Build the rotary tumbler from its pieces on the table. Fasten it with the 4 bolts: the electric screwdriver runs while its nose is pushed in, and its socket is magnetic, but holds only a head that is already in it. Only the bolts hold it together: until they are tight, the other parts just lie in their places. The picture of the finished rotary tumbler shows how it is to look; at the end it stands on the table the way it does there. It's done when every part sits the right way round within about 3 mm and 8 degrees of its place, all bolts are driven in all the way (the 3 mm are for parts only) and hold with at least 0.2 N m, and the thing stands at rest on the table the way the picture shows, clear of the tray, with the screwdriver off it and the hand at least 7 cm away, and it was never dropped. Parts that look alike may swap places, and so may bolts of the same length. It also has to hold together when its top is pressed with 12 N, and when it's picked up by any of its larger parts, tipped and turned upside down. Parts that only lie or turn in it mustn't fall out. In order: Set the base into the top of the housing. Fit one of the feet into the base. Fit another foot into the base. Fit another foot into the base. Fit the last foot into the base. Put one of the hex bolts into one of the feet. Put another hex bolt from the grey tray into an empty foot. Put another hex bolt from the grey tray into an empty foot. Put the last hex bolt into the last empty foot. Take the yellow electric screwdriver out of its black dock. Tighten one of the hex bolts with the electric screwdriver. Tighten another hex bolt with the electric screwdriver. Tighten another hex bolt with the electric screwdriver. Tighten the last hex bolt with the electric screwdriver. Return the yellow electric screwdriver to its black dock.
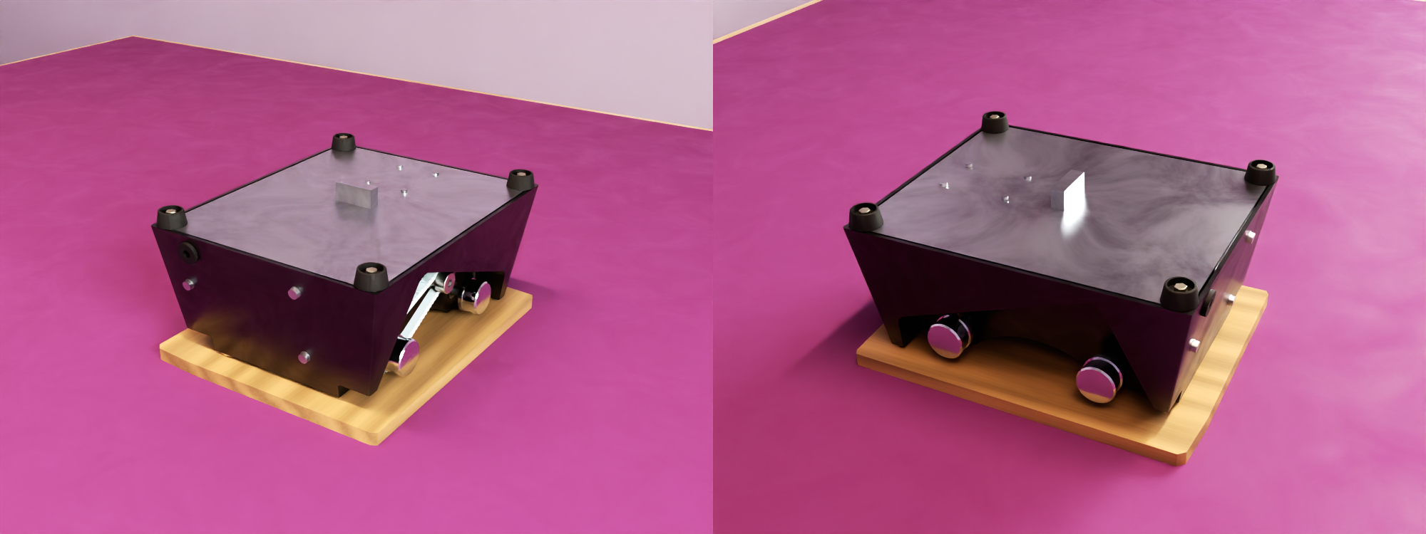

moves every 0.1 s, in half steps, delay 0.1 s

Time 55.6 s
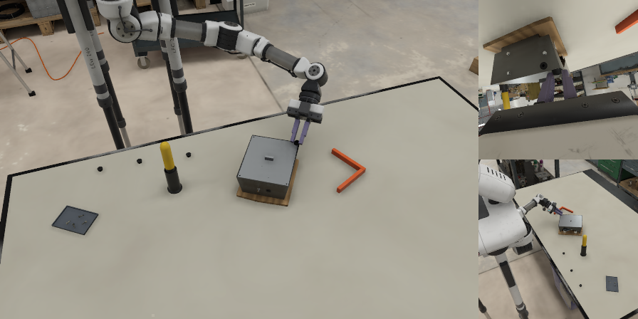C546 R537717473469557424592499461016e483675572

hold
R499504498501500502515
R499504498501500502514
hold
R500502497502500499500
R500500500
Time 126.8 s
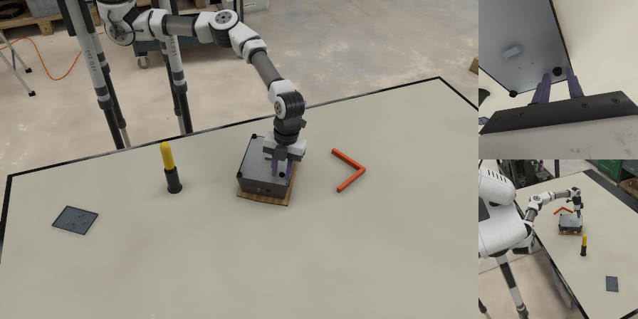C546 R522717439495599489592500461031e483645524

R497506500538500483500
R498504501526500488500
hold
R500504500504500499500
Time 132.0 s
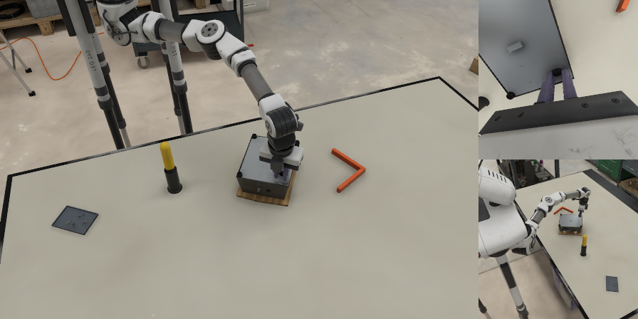C546 R522716437504600509592500461016e477644511

R503496482441500524500
R504496483440500525500
R504496483440500525508
R505496485441500527500
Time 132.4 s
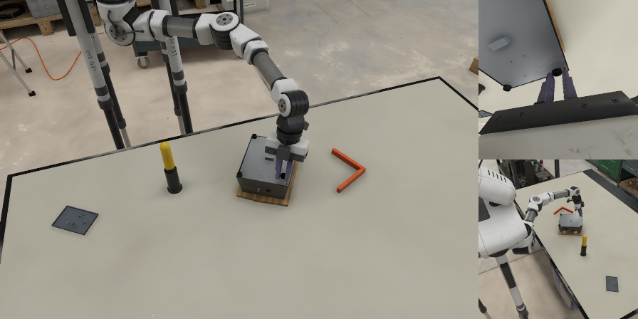C546 R523715434488595470592500461016e485649530

R505496485441500527500
R505498485443500525500
R505502488449500520500
R502510493465500514500
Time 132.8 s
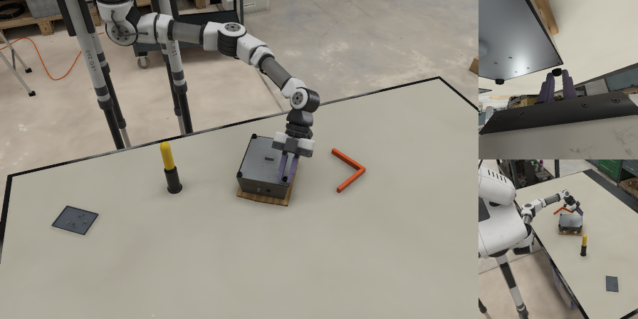C546 R524714431473572436592500461016e487664542

R500516497480500507500
R500514500493500504500
R503510503
R503510503500500500500
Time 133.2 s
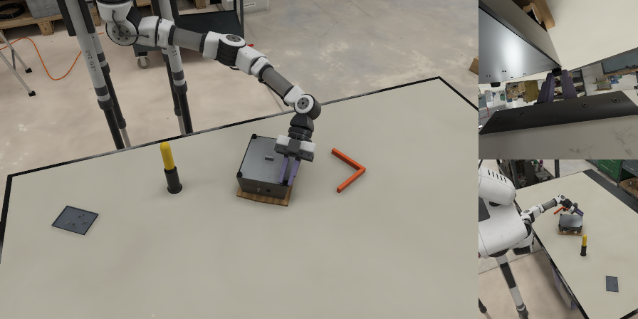C546 R525716430469557424592500461016e486674544

R501510502
hold
R500506500
hold
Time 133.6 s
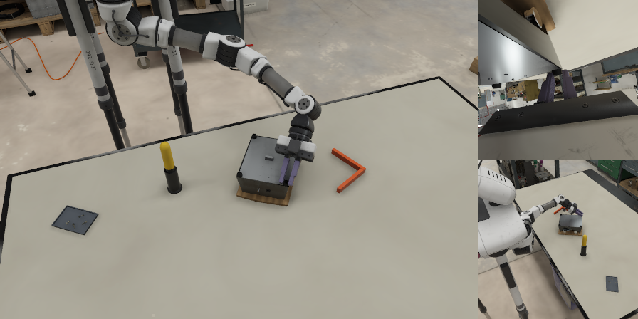C546 R525717431468557424592500461016e486675544

hold
R500506500503500500515
R500506500503500500514
hold
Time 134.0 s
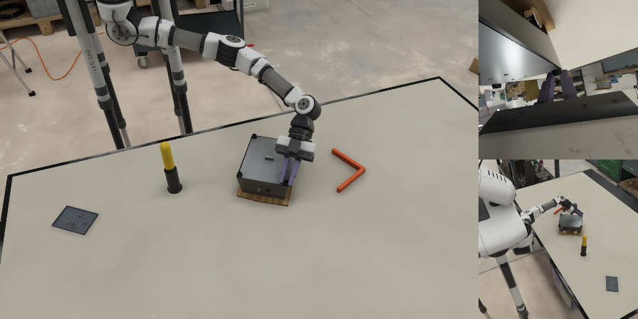C546 R525717431468557424592499461016e486675544

hold
hold
hold
hold
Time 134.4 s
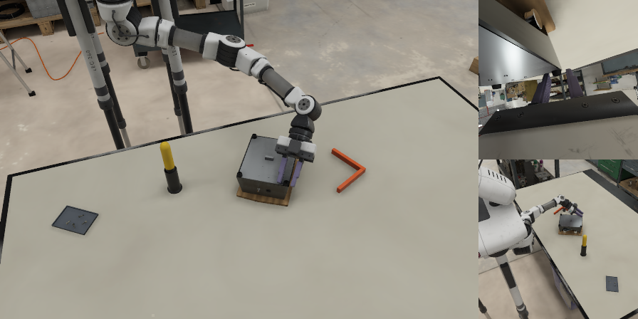C546 R525717431468557424592500461030e486675544

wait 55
R500500500
R500488500
R497470500500500500483
R476450497503504497500
R450442490509510495500
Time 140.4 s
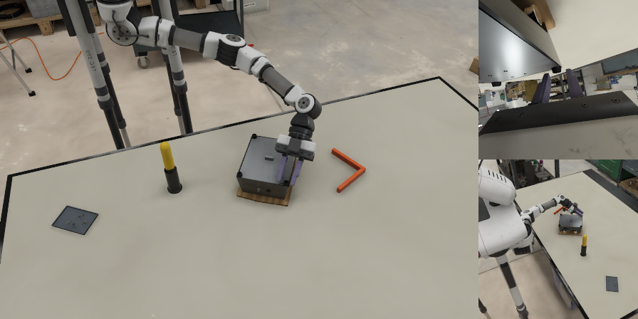C546 R525715431468557425592500461030e486673545

R420456484513516494500e510448505
R402480481516520491500
R394498478518522490500
R393506476518524490500
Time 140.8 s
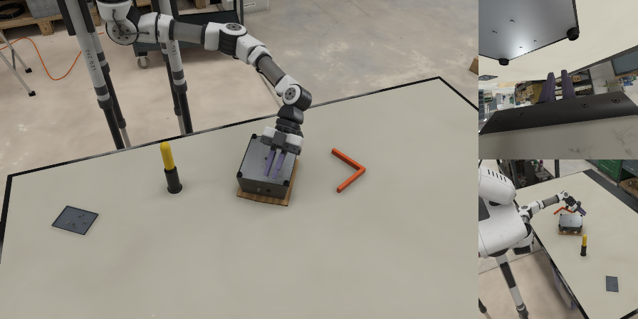C546 R510706428464565433588500453013e488664547

R391508477518524490500
R388508480516524489500
R389506481515522487500
R390506479515522487500
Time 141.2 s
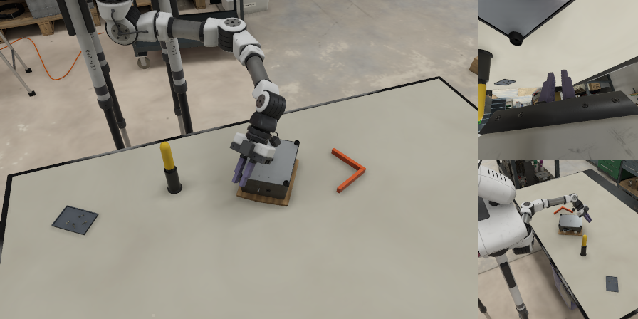C546 R488708423460575448579500439013e488658541

R390504479517522486500
R388502483517524486500
R389502487514524485500
R393504492513522484500
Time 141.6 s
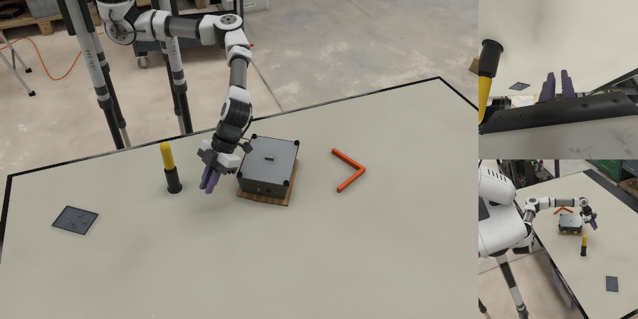C546 R465709419461584463569500427013e486650531

R393506492513522484500e476458441
R393506495513522484500
R393508495511522485500
R395508498510522484500
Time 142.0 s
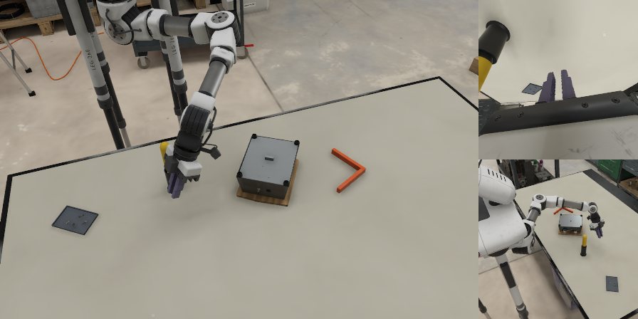C546 R443710418466591477556500417013e481642519

R395508500508522482500
R391504501510522481500
R390506504508522482500
R390506504508522482500
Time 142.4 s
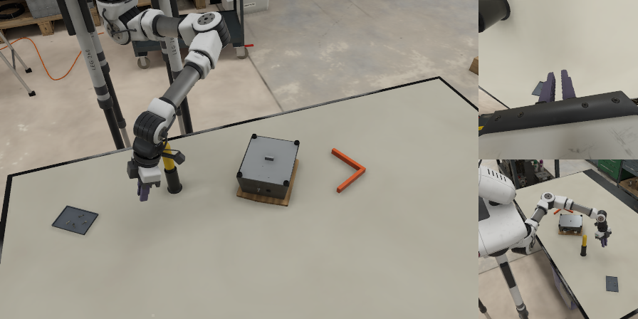C546 R422712417475596488543500410013e473637505

R393506510507522481500
R391504511506522482500
R395508513504520480500
R400516512504520480500
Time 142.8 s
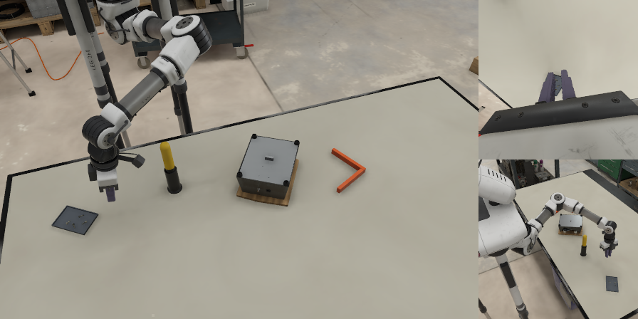C546 R399713419486599496528500404013e461632491

R405534513504520483500
R417548511502516487500
R446552507501510492500
R474544504500506494500
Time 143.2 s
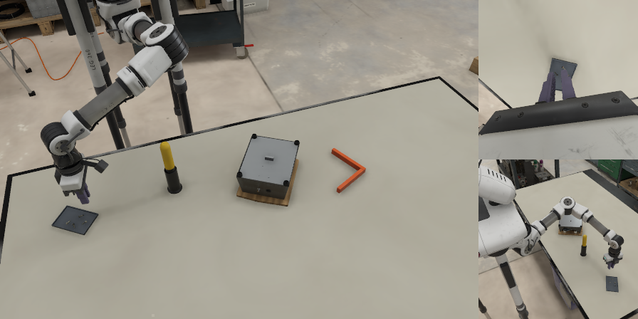C546 R380719421498600500515500401013e446633479

R493526501
R498510501
R500502500
hold
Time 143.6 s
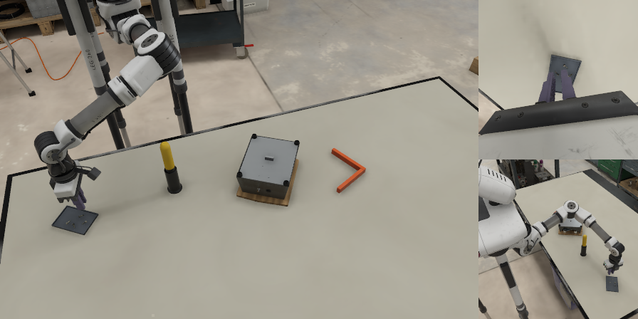C546 R377725422500600500513500401013e442636476

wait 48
R497502500500498500500
R493508501500490500500
R487518500500480500500
R477530501500466500500
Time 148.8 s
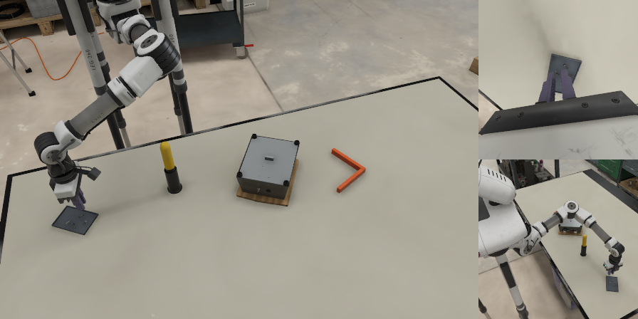C546 R376726422500600500517500401013e442636476

R467538502498456501500
R464542501498450501500
R467542502500452500500
R477536501500464500500
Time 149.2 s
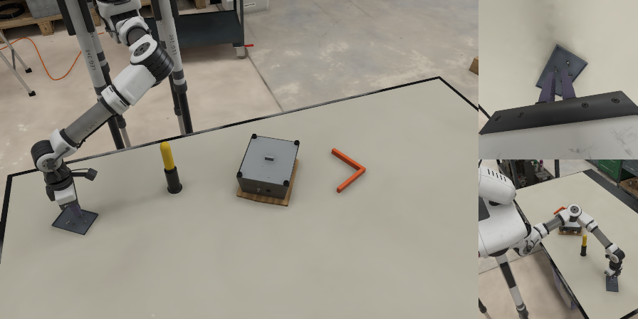C546 R370734422500600500546500411013e437639473

R487526500500478500500
R494514500
hold
hold
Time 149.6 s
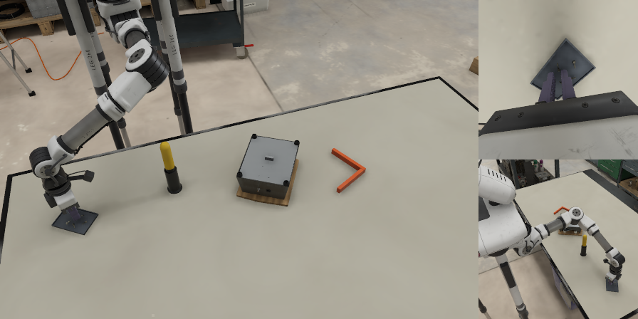C546 R367739422500600500558500419013e434642471

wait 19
R500502500
R502508499499498498500
R503512497
R502512499
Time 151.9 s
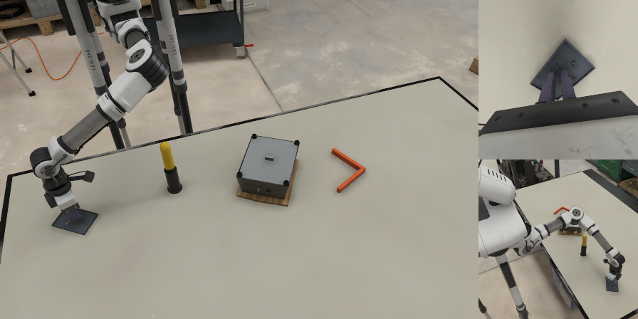C546 R367739422500600500558500419013e433643471

R500508500
R500506500
hold
hold
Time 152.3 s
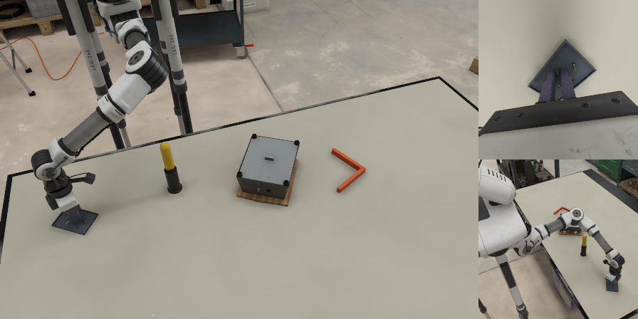C546 R367741422500600500559499419013e433644471

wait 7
R500502500500500500487
hold
hold
hold
hold
hold
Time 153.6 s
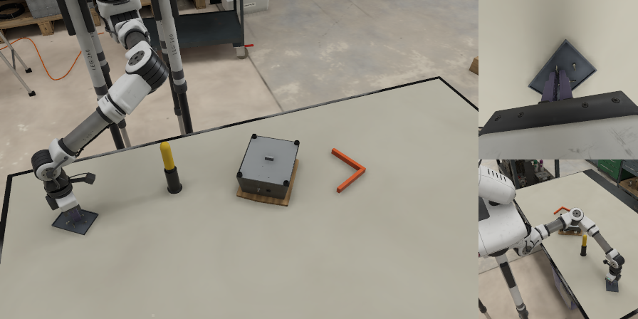C546 R367741422500600500558500419006e433644471

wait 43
R500492500
R500476500
R510458512495498504500
R533450535492498509500
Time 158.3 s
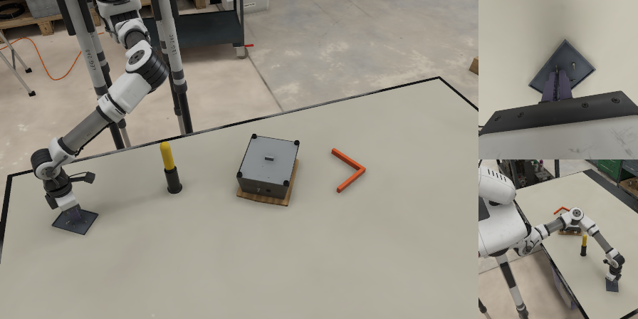C546 R367740422500600500559500419006e434643471

R554452557490496516500
R565462570488496520500
R569474575488494520500
R571480576486496520500
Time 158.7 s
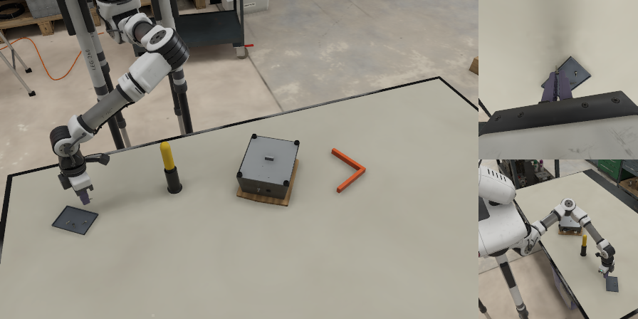C546 R377730432491599492561499420006e450634482

R571482576486496520500
R572480578486494520500
R573480577487494522500
R579482574484494521500
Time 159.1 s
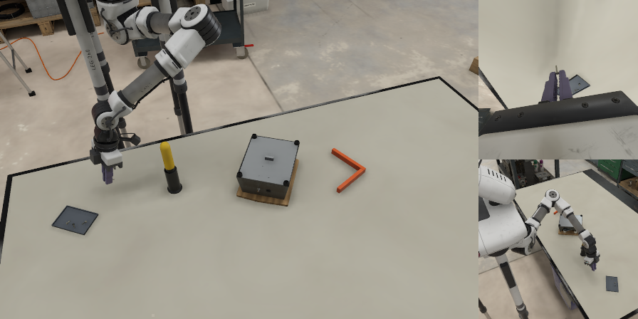C546 R391726447478596481564500423006e471629505

R585482569484494521500
R587480565484494521500
R589480561483494523500
R590480559483494523500
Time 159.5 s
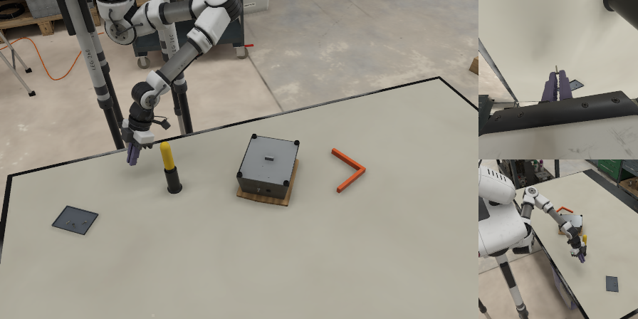C546 R408721462465589469567501426006e484629538

R594480554481494521500e499556693
R596480547481494521500
R598482540481496521500
R599482536481496521500
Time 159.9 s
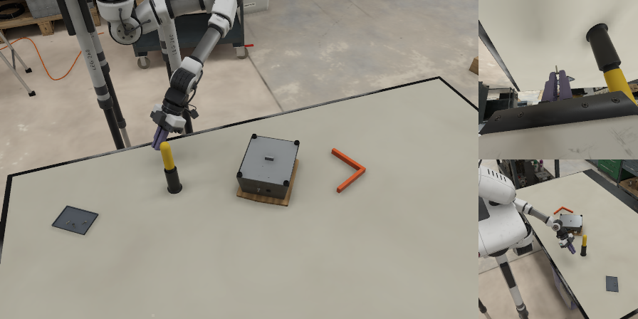C546 R427717473454577456570502429006e485639577

R603482531481494521500
R609482525480494520500
R611482519480494520500
R610484514480494520500
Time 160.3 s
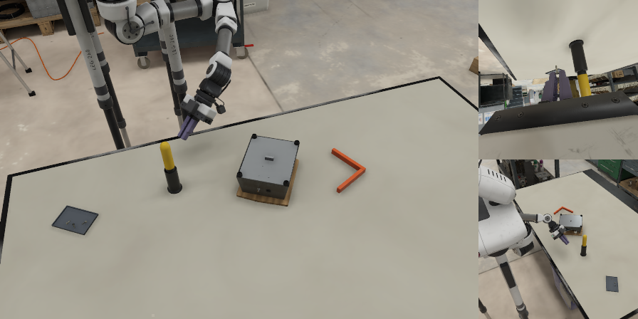C546 R448713480446563445573502431006e475659601

R608484510480494520500
R607482505480494520500
R609480499480494520500
R613480493480492520500
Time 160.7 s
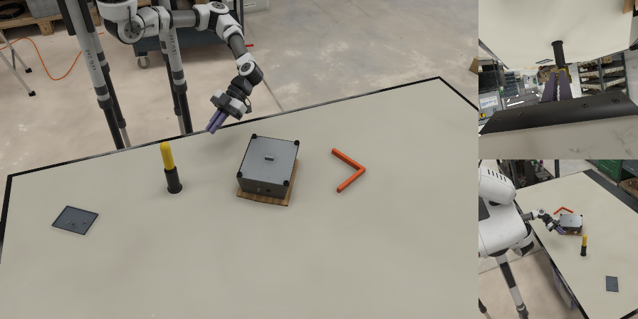C546 R470709482440546434575503434006e470674604

R613482490480492517500
R612484489480492517500
R604494490480494517500
R596510489482494516500
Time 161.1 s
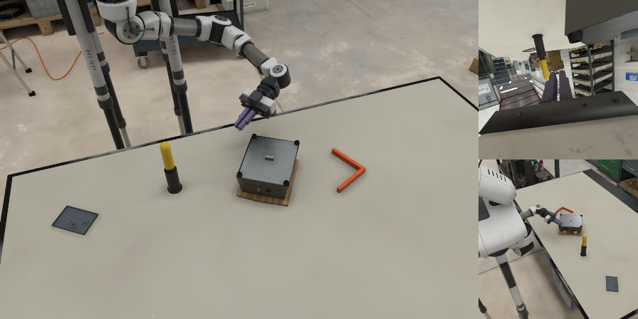C546 R493705481439528426578504437006e473682595

R572524491488496510500
R537532494494496505500
R511526498
R502516499
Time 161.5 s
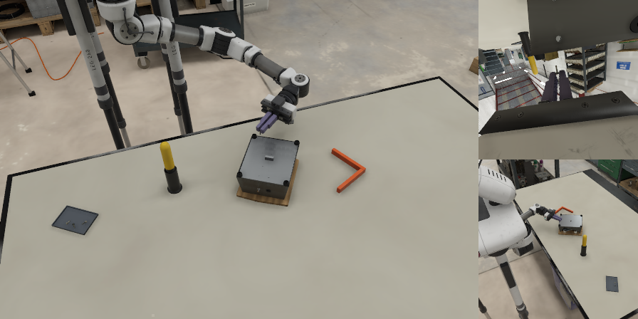C546 R508709480439516422579504439006e476688584

hold
hold
hold
hold
hold
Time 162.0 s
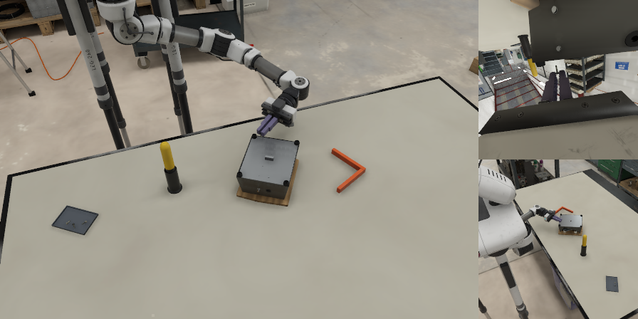C546 R508711480440516422580504440006e475689584

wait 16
R488500508
R477500517497500500500
R474502522
R479502518
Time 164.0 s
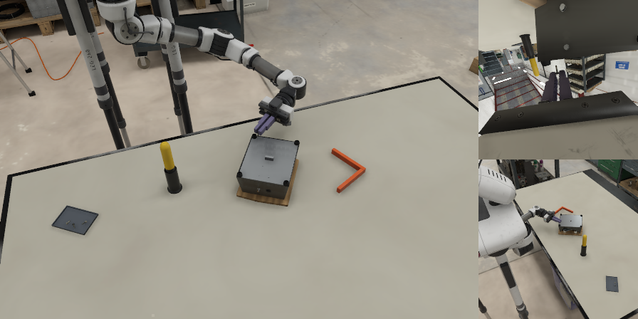C546 R505711482440515421580503440006e474689586

R488502510498502501500
R495502504
R498502501
hold
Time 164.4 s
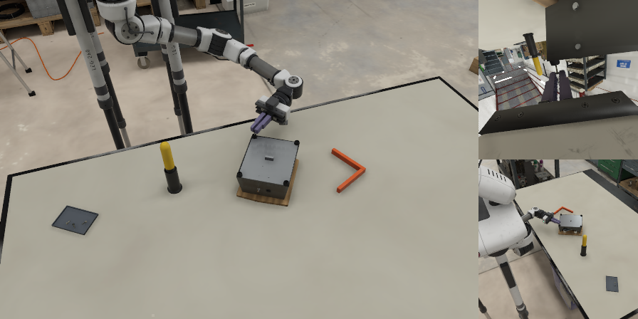C546 R503711484439514422579503439006e472691589

hold
hold
Re492522497
hold
hold
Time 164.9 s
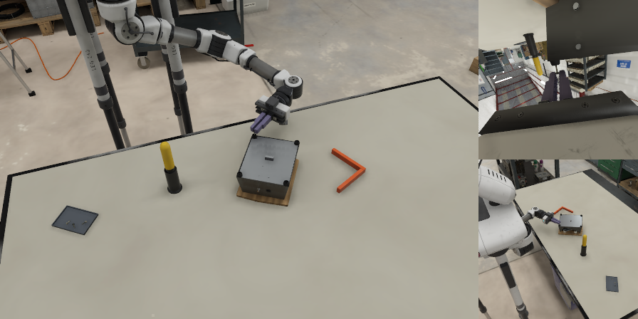C546 R503711484439514422579503439006e471692589

hold
hold
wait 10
R500502500499500498500
R500504500
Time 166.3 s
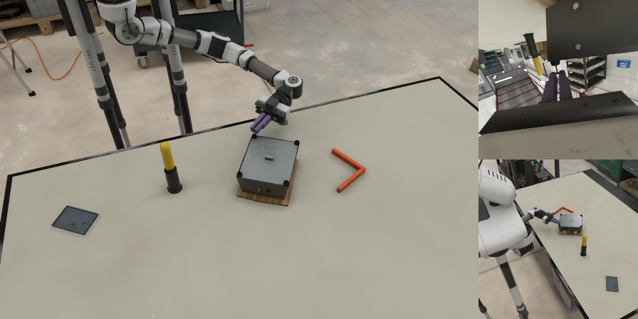C546 R503711484439514422579503439006e471694589

R500506500
R500506500
R500506500
R500506500
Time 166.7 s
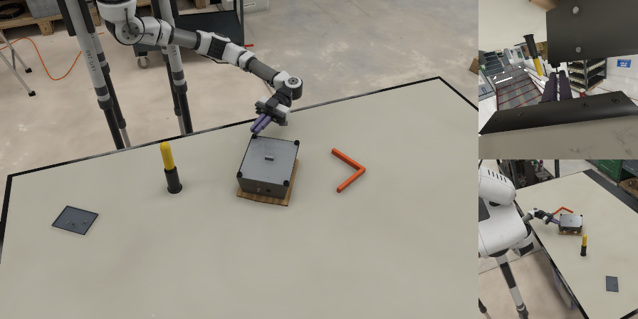C546 R503712484439514422579502439006e470694589

hold
hold
R499502498503500500500
R499502498507500502500
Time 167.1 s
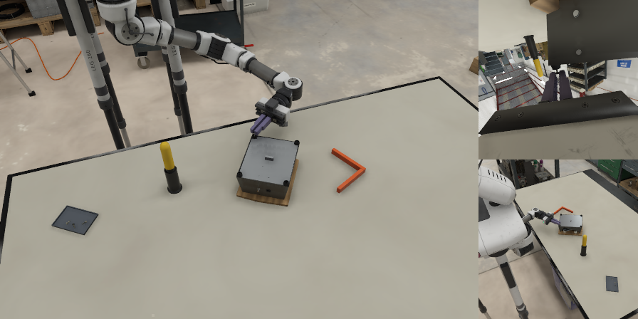C546 R503713484439514422579503439006e470695588

R499500498508500501500
R500500500508500501500
R500502500
hold
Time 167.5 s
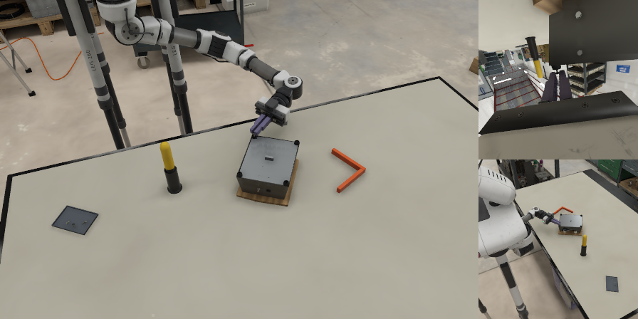C546 R503713484439518423579506439006e471693589

R500502500
R500502500
hold
R500502500
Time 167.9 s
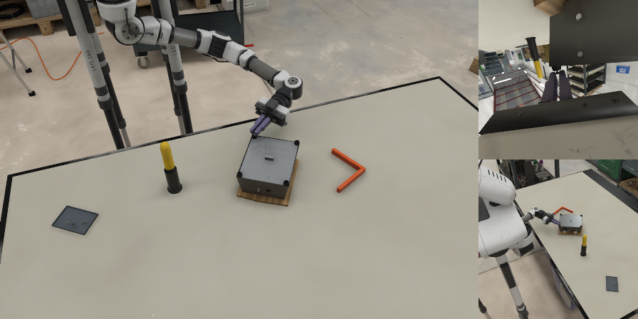C546 R503714484439518423579507439006e471693589

R500502500
R500502500
R500502500
R500502500
hold
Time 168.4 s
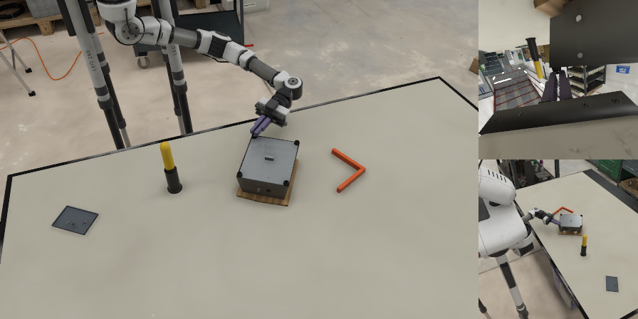C546 R503714484439518423579507439006e471693589

hold
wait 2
Re466576469
hold
hold
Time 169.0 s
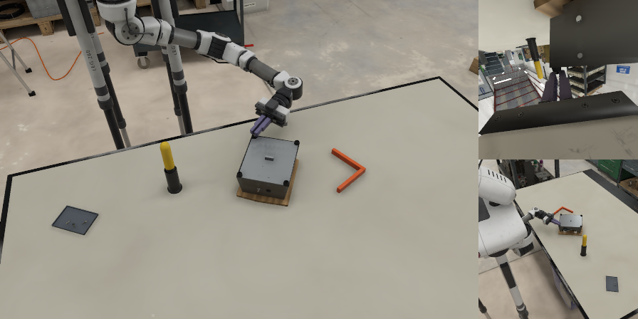C546 R503714484439518423579506439006e469698587

hold
hold
hold
hold
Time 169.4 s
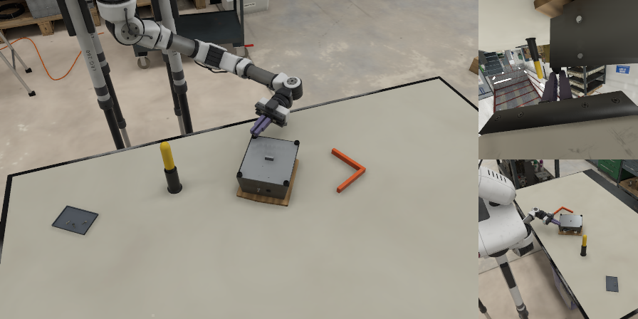C546 R503714484439518423579507439006e467703585

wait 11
R500500500500500500515
R500500500500500500507
hold
hold
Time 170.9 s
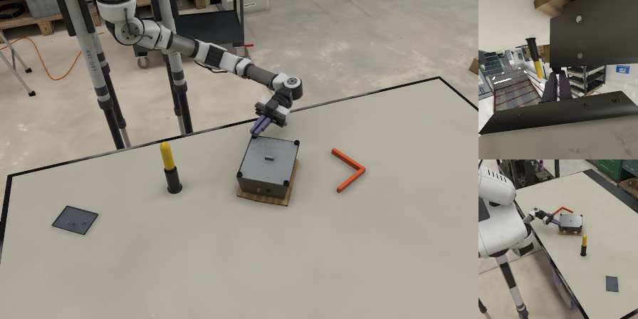C546 R503714484439518423579507439007e467703585

hold
hold
hold
hold
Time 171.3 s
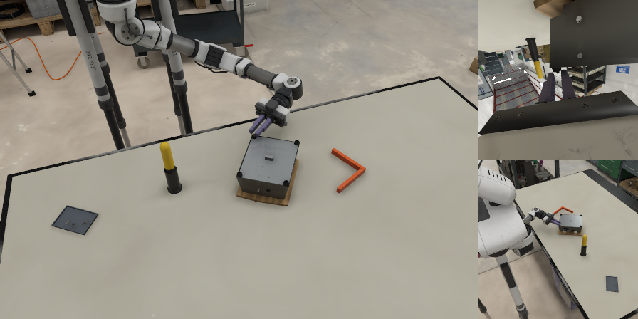C546 R503714484439518423579507439013e467703585

hold
hold
hold
Re490518488
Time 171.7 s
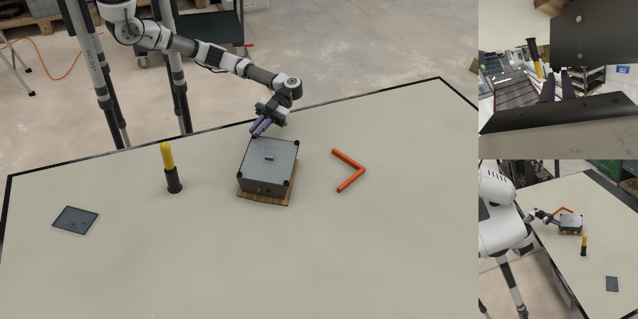C546 R503714484439518423579507439013e467703585

hold
hold
hold
hold
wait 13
